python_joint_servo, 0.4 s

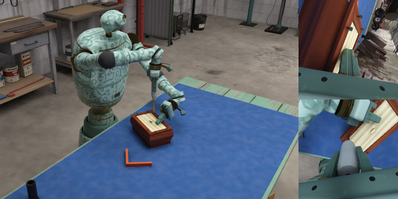R joints 122 22 -101 96 141 -103 76, 491 -69 261, 1 0 -100, 46 -89 0, 37. L joints 63 -7 -41 45 111 -76 -144, 575 -157 106, -8 -91 -40, -3 -40 92, 0. Torso joints 261. Base. Camera 1437 -1563 1087, -49 74 -45, 83 56 2
right.servo_j([2.131, 0.383, -1.765, 1.670, 2.462, -1.799, 1.327])
right.gripper.move(0.037)
left.servo_j([1.100, -0.131, -0.718, 0.784, 1.944, -1.322, -2.520])
left.gripper.move(0.000)
torso.move(0.261)
base.move(0.000, 0.000, 0.000)

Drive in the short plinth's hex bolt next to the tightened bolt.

right.servo_j([2.189, 0.420, -1.775, 1.768, 2.503, -1.788, 1.409])
right.gripper.move(0.027)
left.servo_j([1.102, -0.134, -0.721, 0.771, 1.938, -1.320, -2.523])
